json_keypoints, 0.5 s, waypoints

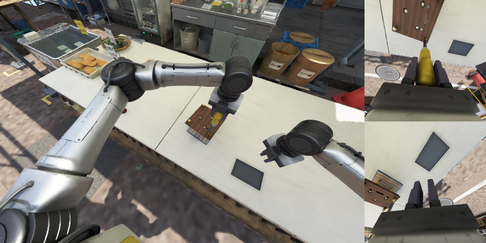R 501 -184 229, 0 0 -100, -70 -71 0, 15. L 534 50 314, 3 1 -100, 1 -100 -1, 34. Base. Head 30 58. Camera 219 34 696, 46 27 -85, 50 -87 0
{"right": {"points": [501.6, -184.3, 348.7, 513.8, -172.1, 228.7, 489.1, -196.9, 228.8]}, "left": {"points": [531.5, 48.4, 433.8, 534.7, 22.6, 313.6, 534.3, 76.8, 314.1]}, "base": [0.0, 0.0, 0.000], "head": [0.525, 1.012]}

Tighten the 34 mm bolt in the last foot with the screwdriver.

{"right": {"points": [501.9, -184.4, 348.6, 514.1, -172.2, 228.6, 489.4, -197.1, 228.7]}, "left": {"points": [531.9, 48.1, 425.4, 534.9, 39.3, 305.4, 534.7, 59.7, 305.6]}}
